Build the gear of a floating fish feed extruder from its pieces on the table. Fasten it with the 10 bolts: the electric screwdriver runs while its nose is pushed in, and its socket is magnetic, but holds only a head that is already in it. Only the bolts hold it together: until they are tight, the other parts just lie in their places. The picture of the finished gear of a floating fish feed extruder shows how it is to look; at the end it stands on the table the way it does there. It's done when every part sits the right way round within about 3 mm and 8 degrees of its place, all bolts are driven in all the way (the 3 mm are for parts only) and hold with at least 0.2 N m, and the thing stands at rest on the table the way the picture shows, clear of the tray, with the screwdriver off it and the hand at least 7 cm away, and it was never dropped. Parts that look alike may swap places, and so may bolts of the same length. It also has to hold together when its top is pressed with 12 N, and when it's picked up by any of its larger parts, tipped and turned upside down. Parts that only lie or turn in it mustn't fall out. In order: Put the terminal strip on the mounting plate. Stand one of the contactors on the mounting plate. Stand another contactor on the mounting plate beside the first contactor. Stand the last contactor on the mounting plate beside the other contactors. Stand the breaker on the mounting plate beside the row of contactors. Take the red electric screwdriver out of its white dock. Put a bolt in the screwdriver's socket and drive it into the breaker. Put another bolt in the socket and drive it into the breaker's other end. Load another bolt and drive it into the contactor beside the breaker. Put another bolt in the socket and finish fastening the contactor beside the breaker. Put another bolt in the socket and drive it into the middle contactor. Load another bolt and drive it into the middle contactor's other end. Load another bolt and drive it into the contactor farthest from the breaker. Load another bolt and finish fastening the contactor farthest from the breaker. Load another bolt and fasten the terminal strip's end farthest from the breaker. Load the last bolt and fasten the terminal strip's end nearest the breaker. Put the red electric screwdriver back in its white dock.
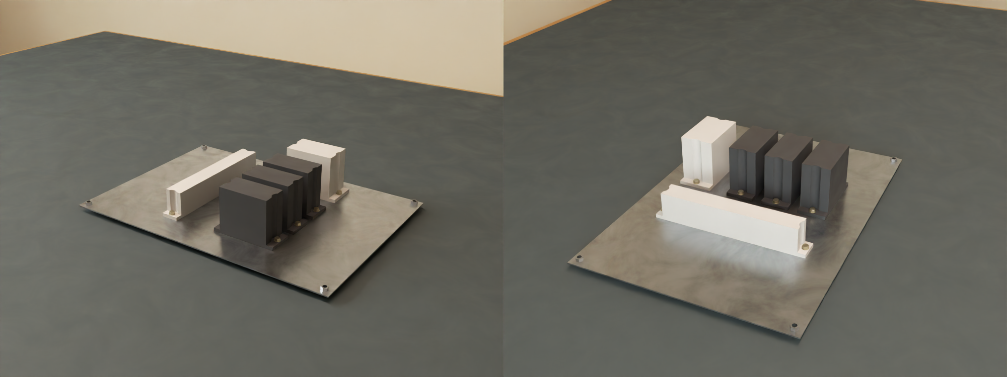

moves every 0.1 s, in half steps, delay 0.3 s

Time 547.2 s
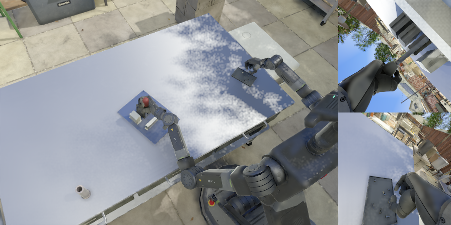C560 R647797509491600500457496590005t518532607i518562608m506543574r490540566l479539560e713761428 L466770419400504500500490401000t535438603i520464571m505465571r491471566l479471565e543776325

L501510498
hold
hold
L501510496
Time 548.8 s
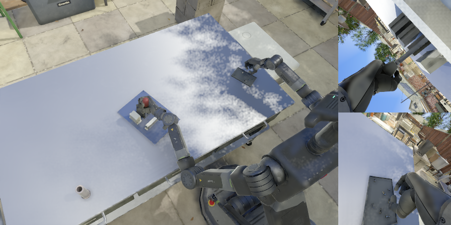C560 R647797509491600500457496590005t518532607i518562608m506543574r490540566l479539560e713761428 L466770419400504500500490401000t535438603i520464571m506466570r491470566l479471565e543776326

hold
hold
hold
Lr498488490
hold
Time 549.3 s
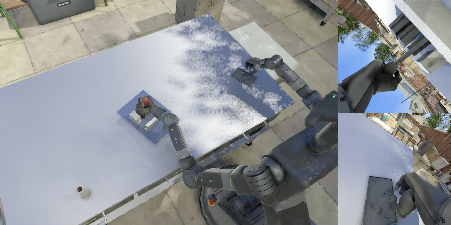C560 R647797509491600500457496590005t518532607i518562608m506543574r490540566l479539560e713761428 L466770419400504500500490401000t535438603i520464571m506466571r491470566l479471565e545777327

hold
hold
hold
hold
hold
hold
hold
Lr499488490
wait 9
Lm500490485
hold
hold
hold
Lr499488489
hold
hold
hold
hold
R492508497 L501498496
R485524495 L501484496500500500500
R477536492 L505468493
R478538490 L507450492500500500500
R486530493500500500500 L510428489
R496526494 L510420491r498488490
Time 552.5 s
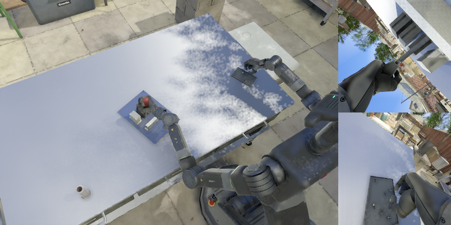C560 R646799508491600500457496590005t518532607i518562608m506543574r490540566l479539560e712762427 L466769419400504500500490401000t535438603i520464571m505465571r491470566l479471565e545777326

R499518497 L505426493
R501514498 L503438497
L501460496
L503480499
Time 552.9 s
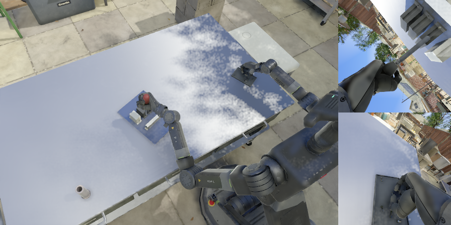C560 R642806507491600499457497590005t518532607i518562608m506543574r490540566l479539560e709764426 L468758418400503500500490401000t535438603i520464571m505465571r491470566l479471565e541774325

hold
hold
hold
hold
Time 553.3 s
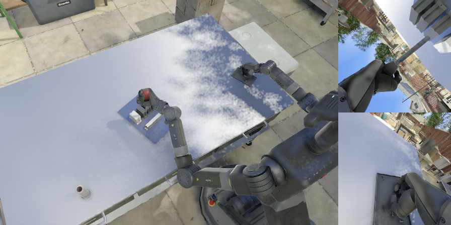C560 R642808507491600499457497590005t518533606i518562608m506543574r490540566l479539560e708765426 L468750417400503500500489401000t535438603i520464571m505465571r491470566l479471565e538771326

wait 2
Rt500499501
hold
R503502499
hold
Rt500500501i500498500
Rt500504501i501494500
Rt500504500 Li502493484
Ri501494499
Rt500502500i500495499
R501500498i500495500
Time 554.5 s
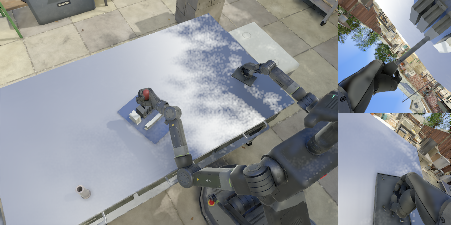C560 R642808507491600499457497590003t518533606i518560608m506543574r490540566l479539560e708765426 L468750417400503500500490401000t535438603i520464571m505465571r491470566l479471565e539771326

R501500498t500502501
Rt500498500i500500499
Rt501503499i501497498m500500498r500501498l500500498 Li501493484
Ri501496498m500500497r500500497l500500497
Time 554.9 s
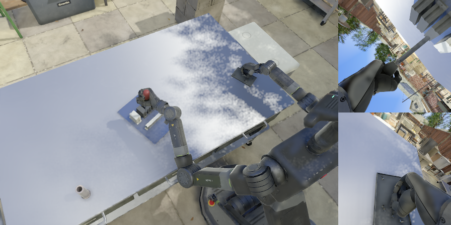C560 R642808507491600499457497590000t518537606i519553608m506543574r490540566l479539560e709765426 L468750418400503500500489401000t535438603i520464571m505465571r491470566l479471565e539771326

R501500498t500503499m500500497r500500497 Lr499488489
Rt500504498i500496498m500500497r500500497l501500497
Rm500500497r500500497
Rm500500497r500500497l501501498
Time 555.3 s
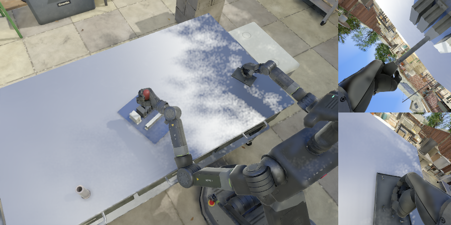C560 R642808507491600499457497590000t518538606i520551607m506543572r490540564l479539558e708765426 L468750418400503500500489401000t535438603i520464571m505465571r491470566l479471565e539771326

Ri501496498m500500497r500500497l500500498
Rm500500497l500500498
Rm500500497r500501497l500500498e484516490
Rm500500497l500501498
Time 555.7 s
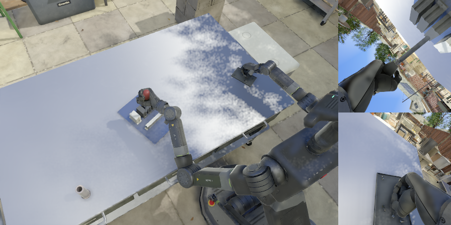C560 R642808507491600499457497590000t518538605i519551607m506543568r490540560l479540555e708765426 L468750418400503500500489401000t535438603i520464571m505465571r491470566l479471565e539771326

R501492498m500501498
R499480496502498501500r499501499l500501499
R490462482508488503500m500501499l500501499 L503498499
R474452459516472503500m500501499r499501499
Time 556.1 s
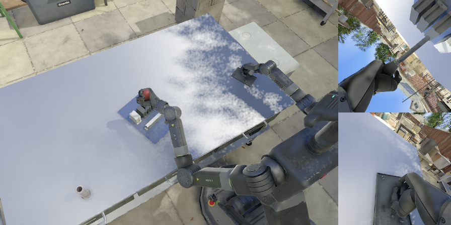C560 R642808507491600499456497590000t517538605i520551607m507543564r491541557l479540552e707767425 L468750418400503500500489401000t535438603i520464571m505465571r491470566l479471565e539771326

R460450439523458506500r500502499l500501499 Lr498488490
R450454430529450508500 L501496496
R449466427529448508500
R448478425529446508500
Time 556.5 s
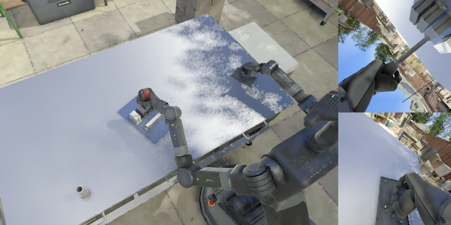C560 R639801503490599505446490584000t517538606i520551608m506545563r490542556l478541551e710767424 L468750418400503500500489401000t535438603i520464571m505465571r491470566l479471565e539771326

R450490425529446508500
R450496425531446509500
R451498423531446509500
R450498425531446509500
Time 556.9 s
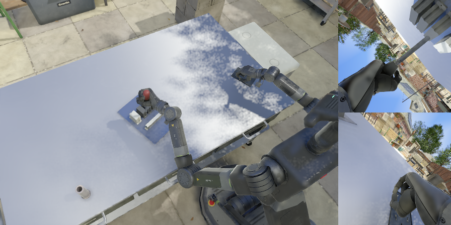C560 R628795489481596520422473556000t517538606i520551608m506545563r490543556l478542550e717768420 L468750417400503500500489401000t535438603i520464571m505465571r491470566l479471565e539772326

R452500426531446509500
R451500428529446508500
R451500428529446508500
R450498430529444508500
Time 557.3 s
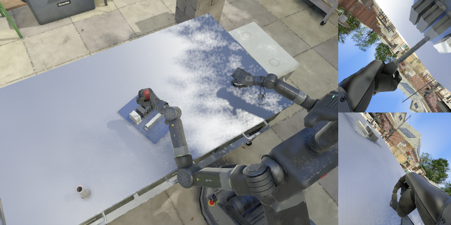C560 R617795475466589530410460516000t517538606i520551608m506545563r490543556l478542550e722768418 L468750417400503500500489401000t535438603i520464571m505465571r491470566l479471565e539771326

R449498429531444509500 L504496499i501493483
R449498429531444509500 L507498498501502498500
R449500427531444509500t501504499 L526500498502510494500
R450498430531446509500 L551504499503518491500
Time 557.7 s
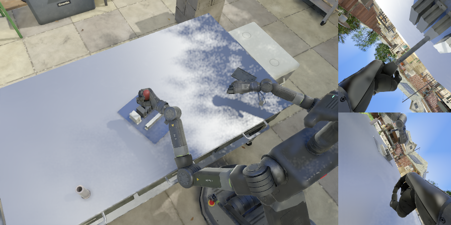C560 R607795461451581532413457475000t517538606i520551607m506545563r490543556l478542550e721767420 L468750417400503500500489401000t535438603i520464571m505465571r491470566l479471565e539771326

R450498430531446509500 L580510502507528487500
R449500429531446509500 L602516504507536486500
R449502429531444509500 L613518504508540484500
R450500432531446509500 L613516504507540481500
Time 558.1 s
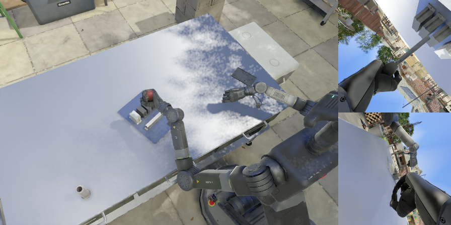C560 R595795447435571527432462437000t518538606i520551608m506545563r490543556l478542550e712771419 L475751418401507508491491401000t535438603i520464571m505466571r491470566l479471565e539772323

R448502431532446507500 L613516505507540481500
R447504433530446506500 L613516505507542481500r499488489
R448510431530446506500 L613518505508542482500
R446520430530446506500 L615518504509542480500i501493484
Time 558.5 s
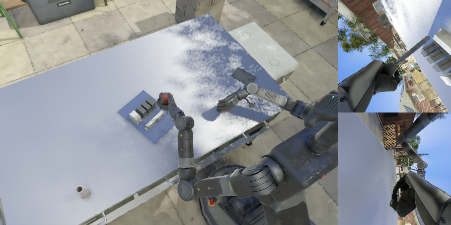C560 R584795433423562514463476410000t518538606i520551608m506545563r490543556l478542550e700773420 L496755420408517535465498406000t535438603i520464571m505466571r491470566l479471565e539775312

R455530440525456507500 L616518507507542481500l498488483
R467540455520468505500 L614516506507542481500
R485540476510482501500 L607520508506538483500
R495532490504492501500 L597526506507534486500
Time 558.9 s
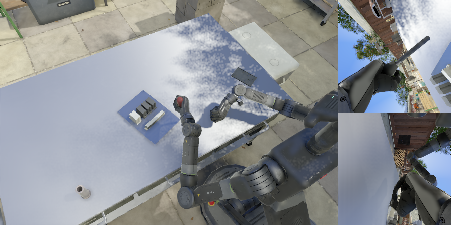C560 R573798419418558497499495400000t518539606i520551608m506545563r490543556l478542550e684772421 L519760422423524559441509420000t535438603i520464571m505466570r491470566l479471565e539774303

R501520498 L575536505504524489500
R502512501 L547542504502512494500r499488490l499488483
R502506501 L529538502
R502502501 L519530500
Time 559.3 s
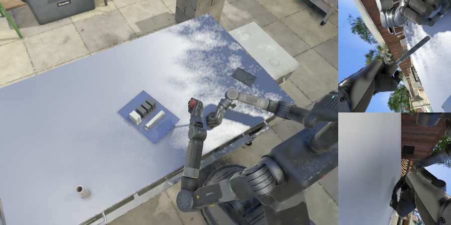C560 R569805414418556492511501401000t518539606i520551608m506545563r490543556l478542550e676773419 L539765424443528577424519437000t535438603i520464571m505466570r491470566l478471565e538773299

R502504501 L509514499
L504506499r498488490
L502498501498500499500
hold
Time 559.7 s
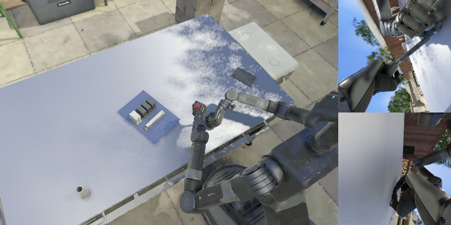C560 R569806414418556492511501401000t518539606i520551608m506545563r490543556l478542550e676773419 L545773425445528579423520440000t535438603i520464571m505466570r491470566l479471565e541776297

hold
Ll499488482
hold
hold
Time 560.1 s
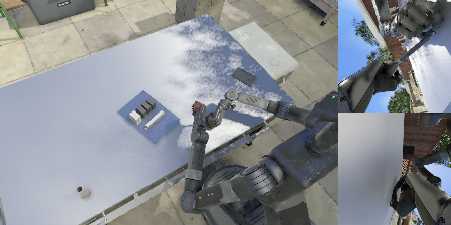C560 R569806414418556492511501401000t518539606i520551608m506545563r490543556l478542550e675773419 L545773425445528579423520439000t535438603i520464571m505466570r491470566l479471564e542776297

hold
Li502493484
hold
Ll500488482
hold
Ll499488482
Li501493484
hold
Rt501503498
hold
hold
hold
hold
hold
hold
Ll499488483
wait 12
Rt501503499
Lr499488489
Ll498488483
Ri501495497
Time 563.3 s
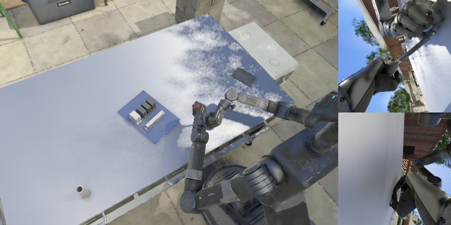C560 R569806414418556492511501401000t518538606i520551607m506545563r490543556l478542550e675773419 L545773425445528579423520439000t535438603i520464571m505466571r491470566l479471565e542776297

hold
Rt501504499 L503500499
L504504499
L506510500l499488483
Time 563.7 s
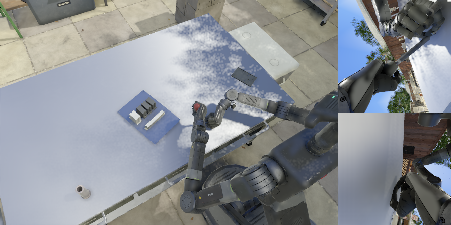C560 R569806414418556492511501401000t518538606i520551607m506545563r490543556l478542550e675773419 L545773425445528579423520439000t535438603i520464571m505466570r491470566l478471565e542776297

R506504502 L508510501
L506508500
L506504500
L506504500
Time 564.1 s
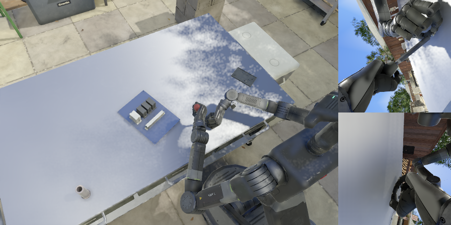C560 R569806414418556492511501401000t519538606i521551607m506545563r490543556l478542550e675773419 L545774425445529579423520439000t535438603i520464571m505466570r491470566l479471565e542777297

L504504499r498488490
L504504501
L506508502
L508510503
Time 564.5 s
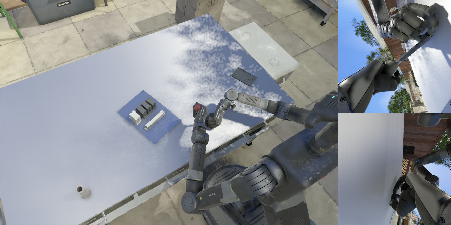C560 R569806414418556492511501401000t519538606i521551607m506545563r490543556l478542550e675773419 L546776425445528579423520440000t535438603i520464571m505466570r491470566l479471565e544778297

L506510500
Lr499488490
R504504501 L504504501
Rt500504498i500495497e502496507
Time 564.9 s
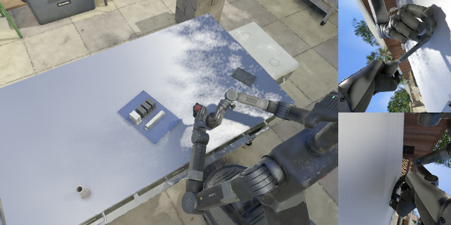C560 R569806414418556492511501401000t519538606i521551607m506545563r490543556l478542550e675773419 L546777425446529579423520440000t535438603i520464571m505466570r491470566l478471565e544778297

L504504499
L505504498
L504504499l500488482
L503506503m500490486
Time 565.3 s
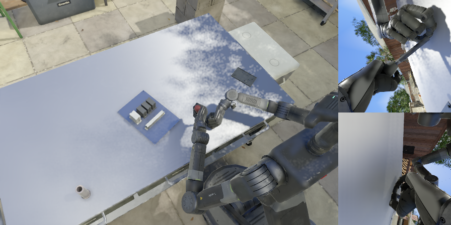C560 R569806414418556492511501401000t519538606i520551608m506545563r490543556l478542550e676773419 L546778425446529579423521440000t535438603i520464571m505466570r491470566l479471565e544778297

L504506501i501492485
L505504498
L504504499
L504504501l499488482
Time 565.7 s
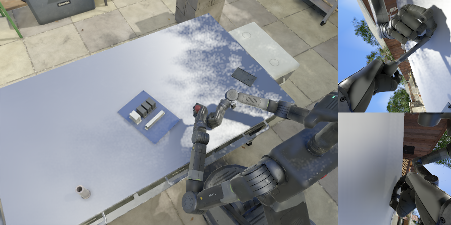C560 R569806414418556492511501401000t518538606i520551607m506545563r490543556l478542550e676773420 L547778425446529579423521440000t535438603i520464571m505466570r491470566l479471565e544778297

L502502501
L501500498
L501498498
L501496498
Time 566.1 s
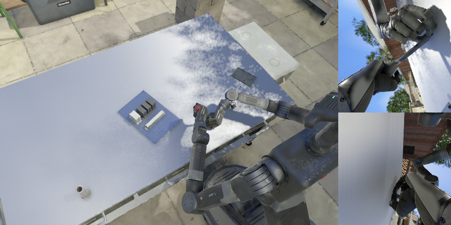C560 R570806414418556492511501401000t518538606i520551607m506545563r490543556l478542550e676773420 L547778425446529579423521440000t535437603i520464571m505465571r491470566l479471565e544778297

L501492498
L499488497
L496484499m500490485
L494482498
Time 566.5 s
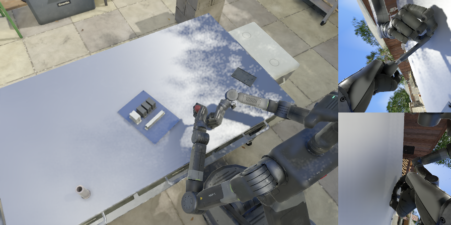C560 R570806414418556492511501401000t518538606i520551607m506545563r490543556l478542550e676773420 L546777425446529579423520440000t535437603i520464571m505465571r491470566l479471565e544778297

L494480498
L494478498
Ri500497499m500500501l500500501 L494478498i502493484
Rt500504498 L494476500l498488483
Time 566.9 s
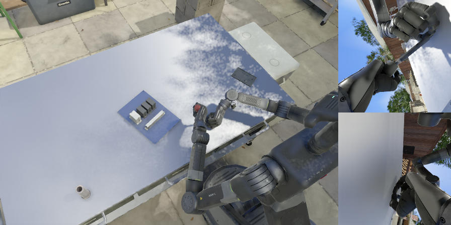C560 R569806414418556492511501401000t518538606i520551607m506545563r490543556l478542550e676773420 L546775424445528579423520439000t535437603i520464571m505465571r491470566l479471565e543778297

L496484499
hold
Rm500500499 Li501493484m501490485
Rl501500500 L502496501
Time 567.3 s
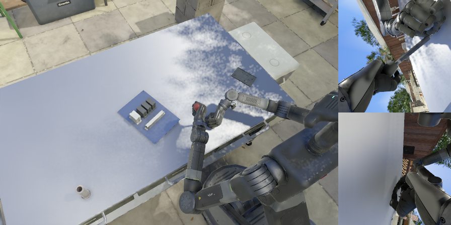C560 R569806414418556492511501401000t518539606i520550607m506545563r490543556l478542551e676773420 L544771424445528579423520439000t535437603i520464571m505465571r491470566l479471565e540775297

Lr498488489
hold
Ll499488482
hold
hold
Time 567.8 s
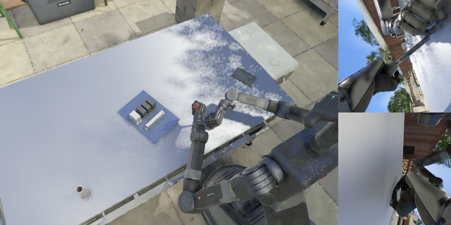C560 R569806414418556492511501401000t518539606i520550607m507545562r490543556l478542551e676773420 L544771424445529579423520439000t535437603i520464571m506465571r491470566l479471564e540775297

Lm500490484
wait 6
Lm500490485
hold
hold
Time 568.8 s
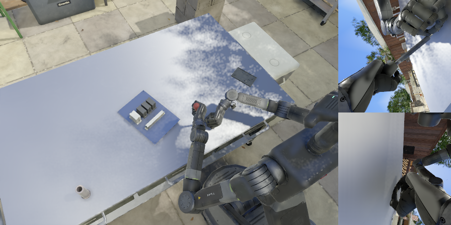C560 R569806414418556492511501401000t518539606i520550607m507545562r490543556l478542551e676773420 L544771424445529579423520439000t535437603i520464571m506465570r491470566l479471564e540775297

Lr499488490
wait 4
Lm499490484
hold
Ll500488482
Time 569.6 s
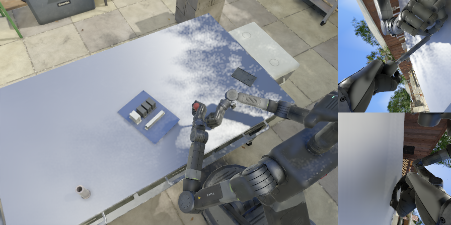C560 R569806414418556492511501401000t518539606i520550607m507545562r490543556l478542551e676773420 L544771424445529579423520439000t535437603i520464571m506465571r491470566l479471564e540775297

hold
hold
Ll499488482
Lm500490484
hold
hold
hold
Li501493483
hold
Lm501490485
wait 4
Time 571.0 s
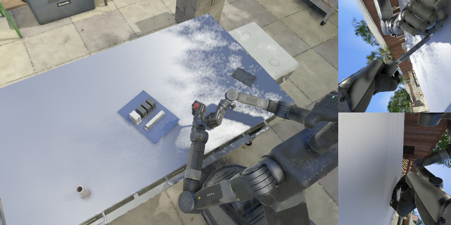C560 R569806414418556492511501401000t518539606i520550607m507545562r490543556l478542551e676773420 L544771424445529579423520439000t535437603i520464571m506465570r491470566l479471565e540775297

Lr498488489l498488483
hold
Lm500490485
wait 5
Ll500488482
Ll499488482
hold
Lr499488490
hold
hold
Li502493484
Lm499490485
hold
Li501493484
Lr498488490
hold
hold
Lm500490485
hold
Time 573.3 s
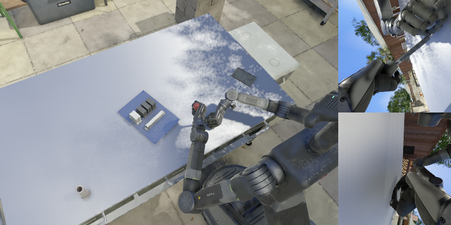C560 R569806414418556492511501401000t518539606i520550607m507545562r490543556l478542551e676773420 L544771424445529579423520439000t535437603i520464571m505465571r491470566l479471564e540775297

hold
hold
Lm501490485
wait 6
Lr499488490
hold
hold
Lm500490485l499488482
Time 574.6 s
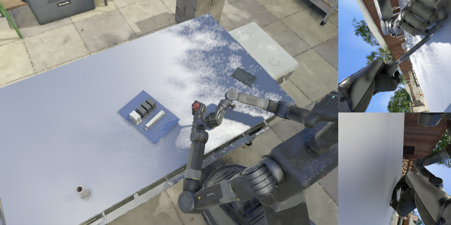C560 R569806414418556492511501401000t518539606i520550607m507545562r490543556l478542551e676773420 L544771424445529579423520439000t535437603i520464571m506465570r491470566l479471564e540775297

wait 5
Lr499488489
hold
hold
Lm499490485
hold
